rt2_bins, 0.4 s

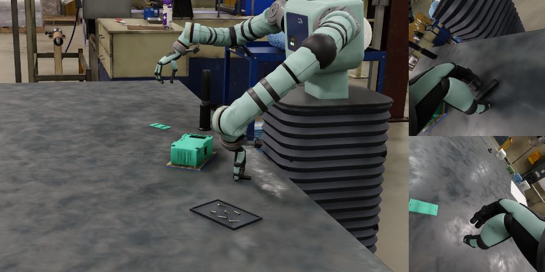R 491 -300 151, 0 0 -100, 100 0 0, 24, tips 13 21 105, 20 57 105, 5 58 105. L 414 389 12, 0 0 -100, 43 90 0, 30, tips 13 -18 105, 20 -61 105, 6 -60 105. Base. Camera 894 1883 566, -24 -93 -27, -97 24 3

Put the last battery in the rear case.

0 128 128 128 128 128 128 177 128 128 128 128 128 128 128 128 128 128 128 128 128 128 126 186 128 124 128 128 130 129 128 132 128 128 128 128
